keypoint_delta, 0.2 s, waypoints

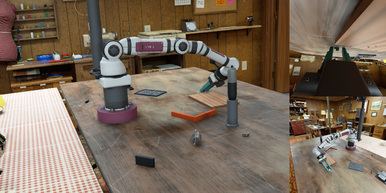R 283 434 1761, -43 61 67, -84 0 -54, 29. Camera 450, -2 25 97, 100 7 0

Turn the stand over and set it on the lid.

R500500500485500490515500510
